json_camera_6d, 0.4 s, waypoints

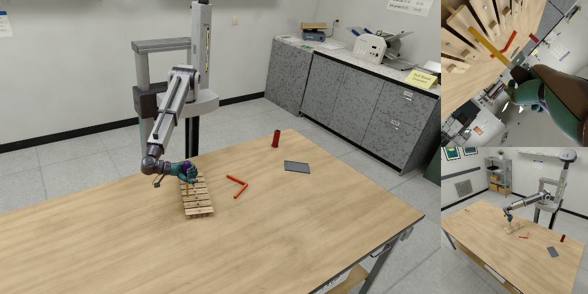R -103 149 1362, 83 42 -37, 50 -28 82, 0, tips 36 65 102, 19 31 74, 5 29 74, -8 26 68, -20 28 66. Base. Camera 1815, 6 -83 -55
{"arm": {"position": [-0.103, 0.149, 1.362], "rotation": [-0.243, 0.864, 0.440, 0.502, -0.277, 0.820], "gripper": 0.000, "thumb": [0.036, 0.065, 0.102], "index": [0.019, 0.031, 0.074], "middle": [0.005, 0.029, 0.074], "ring": [-0.008, 0.026, 0.068], "little": [-0.020, 0.028, 0.066]}, "base": [0.000, 0.000, 0.000]}

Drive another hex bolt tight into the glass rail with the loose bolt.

{"arm": {"position": [-0.103, 0.150, 1.363], "rotation": [-0.247, 0.862, 0.442, 0.501, -0.277, 0.820], "gripper": 0.000, "thumb": [0.034, 0.068, 0.100], "index": [0.020, 0.031, 0.069], "middle": [0.005, 0.029, 0.074], "ring": [-0.009, 0.026, 0.065], "little": [-0.018, 0.029, 0.053]}, "base": [0.000, 0.000, 0.000]}
